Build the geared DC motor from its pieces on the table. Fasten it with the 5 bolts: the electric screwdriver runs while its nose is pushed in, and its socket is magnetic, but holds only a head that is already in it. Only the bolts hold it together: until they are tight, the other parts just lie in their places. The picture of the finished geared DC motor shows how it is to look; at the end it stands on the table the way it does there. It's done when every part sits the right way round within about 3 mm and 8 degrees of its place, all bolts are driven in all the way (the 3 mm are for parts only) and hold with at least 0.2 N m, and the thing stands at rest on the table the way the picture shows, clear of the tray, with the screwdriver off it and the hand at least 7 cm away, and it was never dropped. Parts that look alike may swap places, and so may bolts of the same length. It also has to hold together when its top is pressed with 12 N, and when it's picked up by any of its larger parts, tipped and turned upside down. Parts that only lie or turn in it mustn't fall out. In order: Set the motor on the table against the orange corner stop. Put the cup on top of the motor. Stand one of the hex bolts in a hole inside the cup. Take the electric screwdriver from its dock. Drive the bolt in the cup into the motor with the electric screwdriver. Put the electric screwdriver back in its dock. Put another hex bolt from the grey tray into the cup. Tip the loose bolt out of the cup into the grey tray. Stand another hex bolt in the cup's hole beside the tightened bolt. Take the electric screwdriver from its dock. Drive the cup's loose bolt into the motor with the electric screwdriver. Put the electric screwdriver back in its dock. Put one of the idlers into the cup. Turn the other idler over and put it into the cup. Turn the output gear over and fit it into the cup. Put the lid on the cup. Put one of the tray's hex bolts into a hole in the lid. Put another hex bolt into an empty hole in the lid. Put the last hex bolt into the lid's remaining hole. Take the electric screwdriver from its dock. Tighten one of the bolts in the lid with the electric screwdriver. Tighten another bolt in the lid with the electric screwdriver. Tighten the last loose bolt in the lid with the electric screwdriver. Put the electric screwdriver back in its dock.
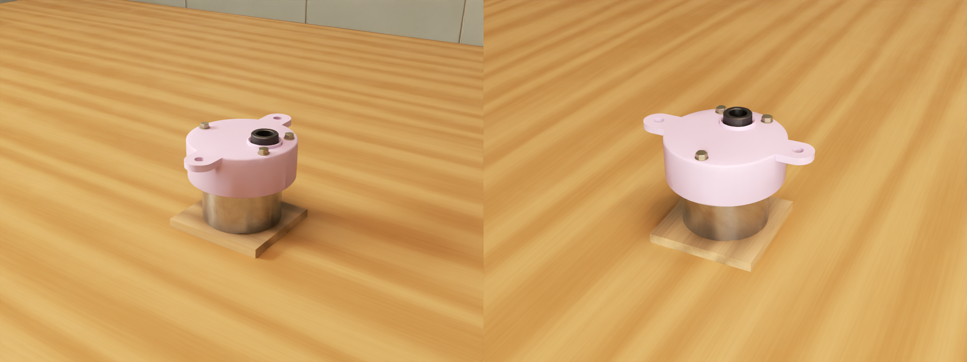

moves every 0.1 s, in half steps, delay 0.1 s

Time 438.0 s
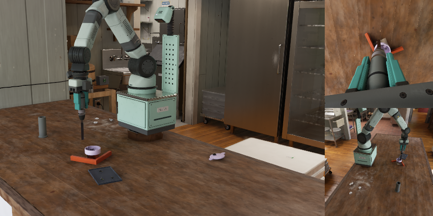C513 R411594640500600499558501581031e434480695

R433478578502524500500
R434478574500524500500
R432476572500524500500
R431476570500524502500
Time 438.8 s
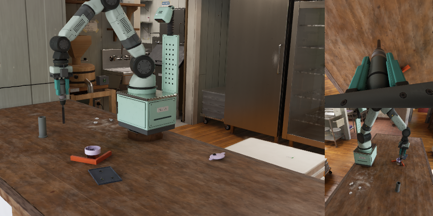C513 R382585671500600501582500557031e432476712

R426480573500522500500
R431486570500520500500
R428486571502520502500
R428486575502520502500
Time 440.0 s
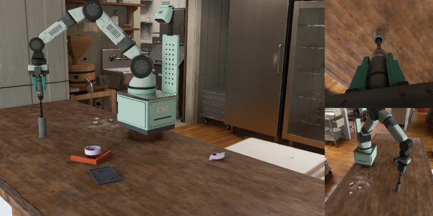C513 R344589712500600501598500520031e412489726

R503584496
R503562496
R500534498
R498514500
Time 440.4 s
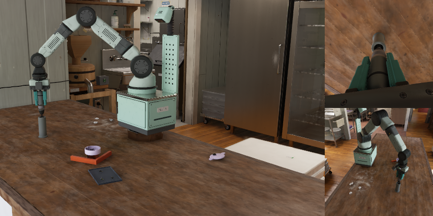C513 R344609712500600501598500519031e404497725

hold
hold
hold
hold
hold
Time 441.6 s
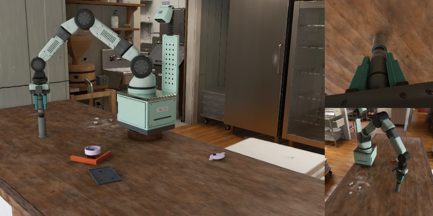C513 R344614712500600501598500519031e402500725

hold
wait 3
R498502498498500502521
hold
hold
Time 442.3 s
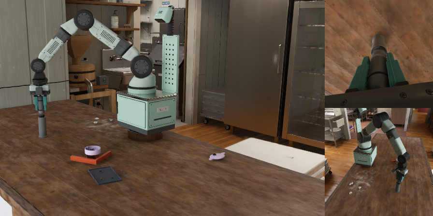C513 R344615712500600502598500519031e402500724

hold
R500500500500500500500
hold
R500498500
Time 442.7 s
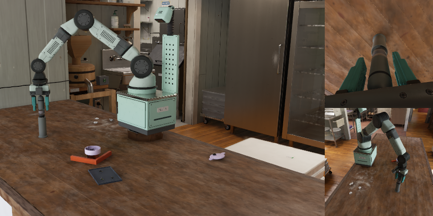C513 R344615712499600501598500519052e402500724

R500496500
R500490500
R500478500
R500466500
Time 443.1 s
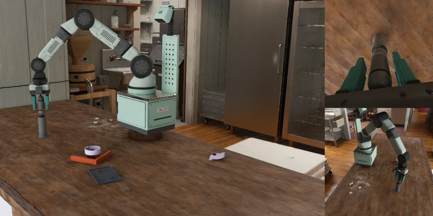C513 R344614712499600501598500519052e402500724

R500454500
R500446500
R500442502
R500442502
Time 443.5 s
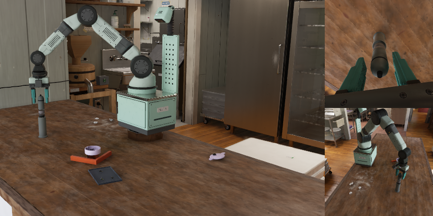C513 R344603712499600501598501519052e406495725

R502450502
R502456500
R500466500
R498478500
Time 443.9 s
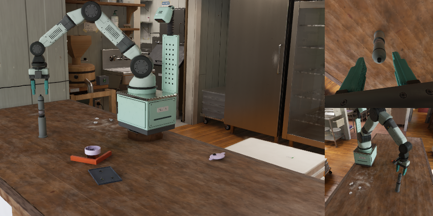C513 R344593712499600501598501519052e411490726

R498488500
hold
R502500498
hold
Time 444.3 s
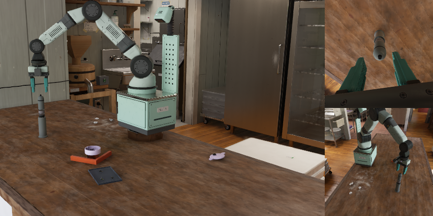C513 R344591712499600501598500519052e412489726

R500500500
hold
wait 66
R500496500500500500470
R500492500500502500500
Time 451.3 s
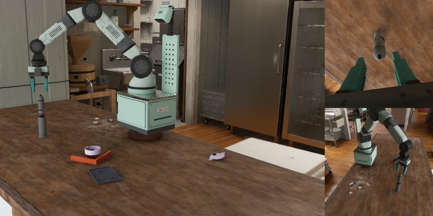C513 R344591712499600501598500519052e412489726

R506480509500508500500
R513468525500514500500
R525460548500520500500
R535464566500524500500
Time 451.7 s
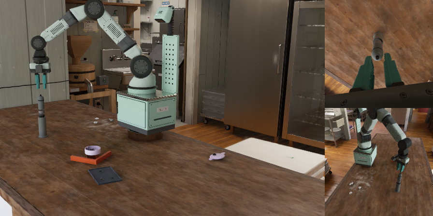C513 R346586715499600501599500512022e415487726

R544470583500528500500
R551480592498528500500
R552486594498528500500
R553490590500528498500
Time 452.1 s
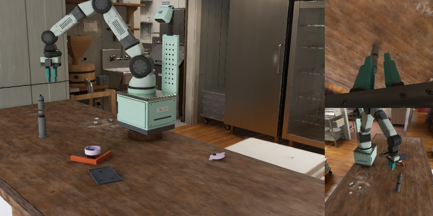C513 R355581733499600500600501493022e424480732

R555492591500530498500
R557496591500530500500
R556498593500528500500
R556500593500528500500
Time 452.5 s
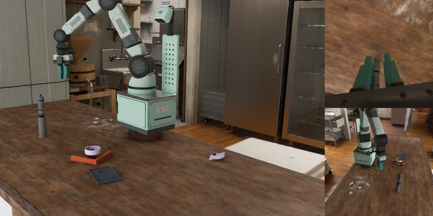C513 R367579752500600500596501472022e433475737

R553504590500528500500
R553512588500528498500
R553520590500530498500
R549528590500530500500
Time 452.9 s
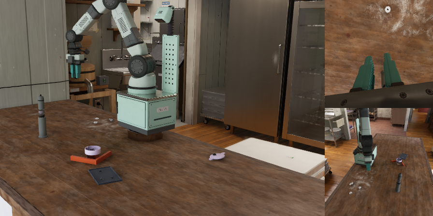C513 R379581771500600500588500453022e438474742

R545540589502530500500
R542550584502528500500
R538562575500528500500
R532570566500528500500
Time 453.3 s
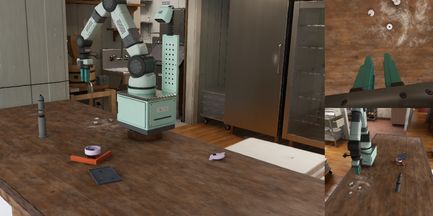C513 R387588787500600500578500437022e436476750

R529580559500530500500
R525588548500530500500
R519594537500528500500
R514600531502528500500
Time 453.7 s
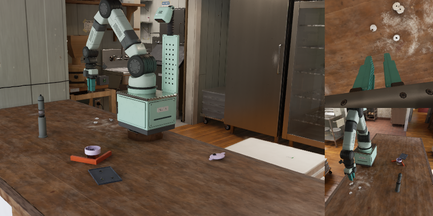C513 R393604799500600500563500422022e430484761

R509602524502528500500
R509600518500528500500
R505594513500526500500
R504582509500524500500
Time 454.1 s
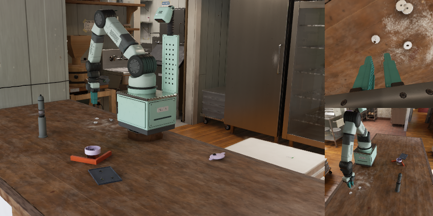C513 R396628805500600500543500410022e421497771

R504564503500518500500
R502546502502512502500
R498528500
R500516500500502500500
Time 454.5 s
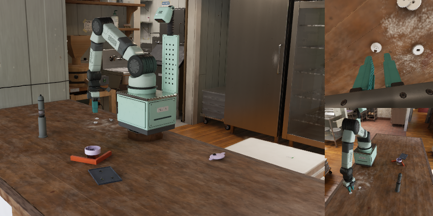C513 R396641806500600500532500405022e416507777

R500504500
hold
hold
R500500500
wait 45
R500500500500498500500
R500502500500496500500
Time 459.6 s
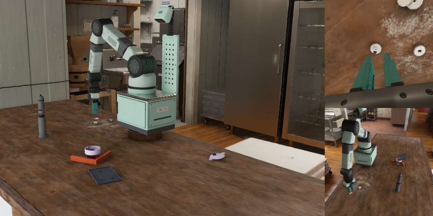C513 R396642806500600500532500405022e416509778

R502502500500488500500
R502502500500474500500
R502504500500460500500
R502504498500448500500
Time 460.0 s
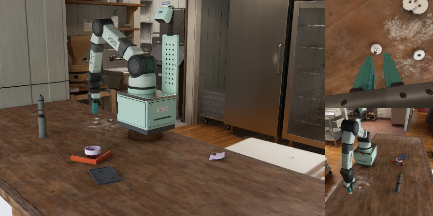C513 R396642806500600500541500409022e416509779

R502504498500442500500
R502504498500438500500
R502506500500438500500
R502504500500440500500
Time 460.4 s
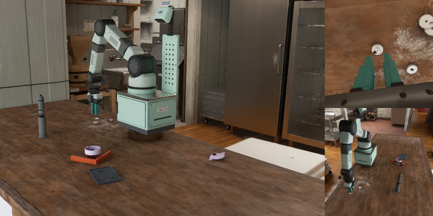C513 R397643806500600500577500437022e419510782

R502504500500438500500
R502504500500438500500
R502504500500440500500
R504504501500442500500
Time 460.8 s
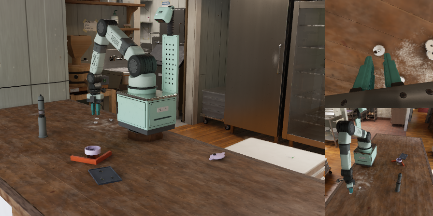C513 R397644806500600500597500477022e421510785

R502504498500444500500
R502504498500452500500
R504508499500464502500
R508516500500482500500
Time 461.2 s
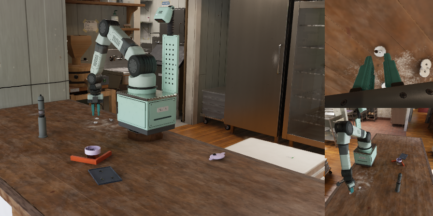C513 R398645806500600500599500514022e424511788

R508518500500494500500
R504514501
hold
R500502500
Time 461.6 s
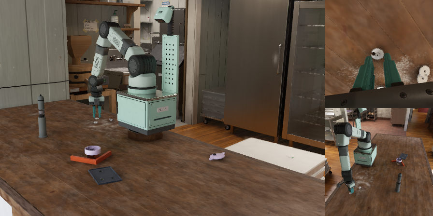C513 R399648806500600500598500520022e424513789

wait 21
R500502500500500500495
R500504500
R500506500
R500506502
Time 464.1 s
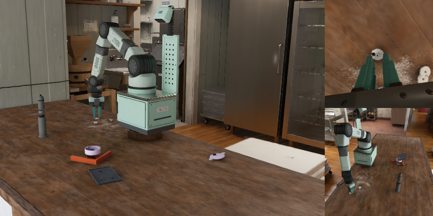C513 R399649806500600500598500519017e424514790

R500506502
R500506500
R498506500
R498506500
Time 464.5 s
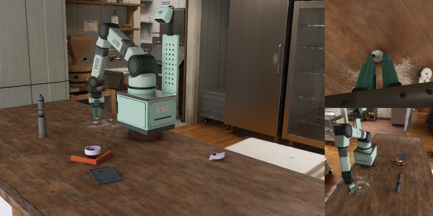C513 R399650806500600500598500519017e423515790

R500504502
R500504502
R500500500
hold
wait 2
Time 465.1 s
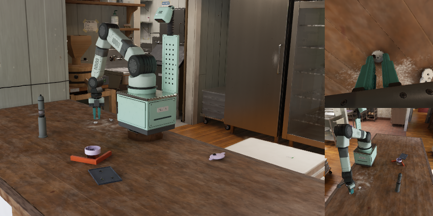C513 R399651806500600500598500519017e423515790

hold
hold
R500500502500500500483
hold
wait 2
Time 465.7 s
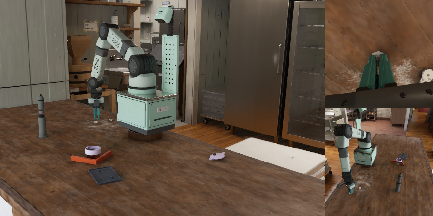C513 R399651806500600500598500519009e423516790

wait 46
R500496500
R500490498
R494476491
R486458481
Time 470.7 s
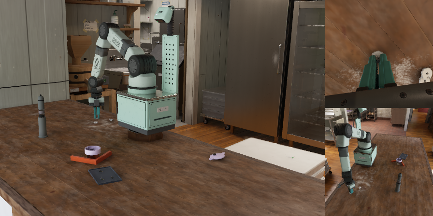C513 R399649806500600500598500519009e423515790

R472452459
R457454438
R451464421
R451472412
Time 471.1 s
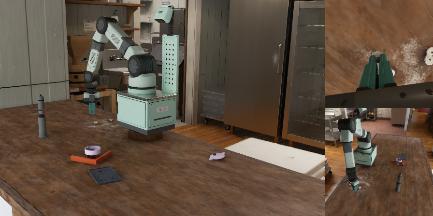C513 R393641798500600500598500519009e422507783

R451480408
R454484407
R460486406
R462488405
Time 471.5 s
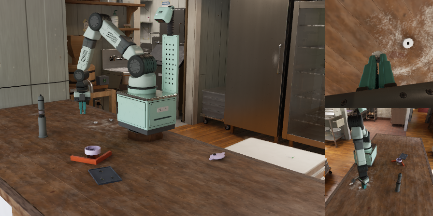C513 R383636779500600500598500519009e414502769

R466492405
R469492400500498500500
R476492399
R480490400
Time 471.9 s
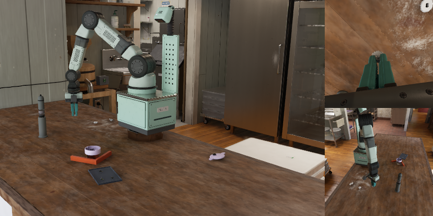C513 R375634756500600501598500520009e407500754

R484490397
R488490398
R494492399
R501492396
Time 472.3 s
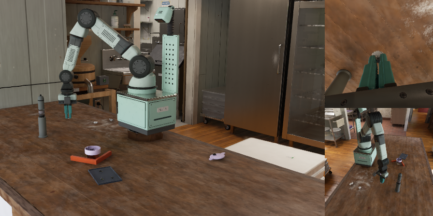C513 R372632737500600501598500520009e404498738

R506490393e505490413
R509490396
R511490394
R512490400
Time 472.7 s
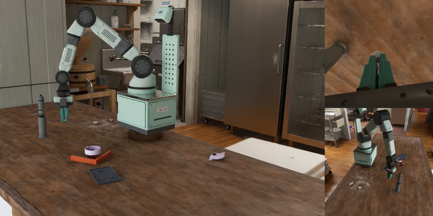C513 R373630715500600500598500520009e405496721

R519490398
R525492399
R531492398
R536492401
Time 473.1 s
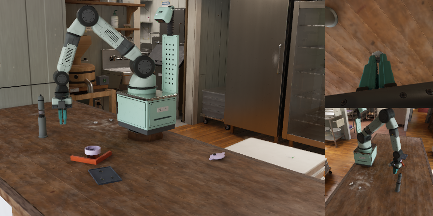C513 R377628691500600500598500520009e409495706

R540492406
R541492408
R545494409500498500500
R549494412
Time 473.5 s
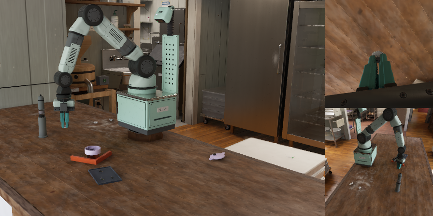C513 R386626671500600501598500520009e416494692

R553496413
R556496416
R562496415
R564496415
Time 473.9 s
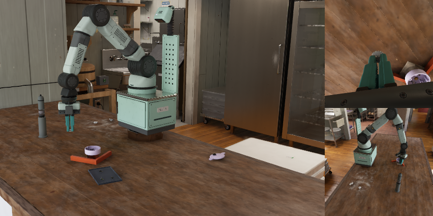C513 R397625653500600501598500521009e424495680

R567500422
R574504425
R574508429500500500500
R573512433
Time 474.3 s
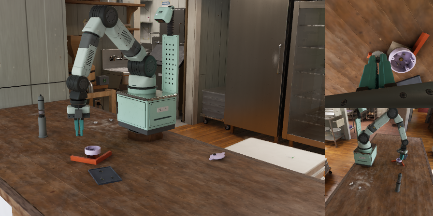C513 R410625638500600501598500521009e434496670

R567520442
R554528454
R537534471
R517532487
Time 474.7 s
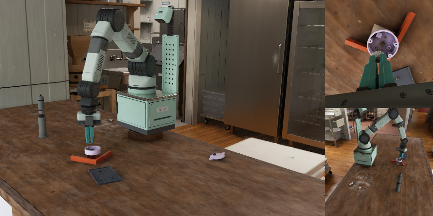C513 R425630625499600501598500521009e443500661

R507524495
R502514498
hold
hold
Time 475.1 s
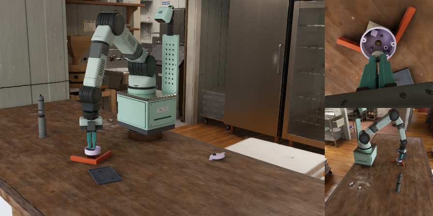C513 R426635624500600501598500521009e444504657

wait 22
R500502500
R502506502502500500500
R502508502
R502506500
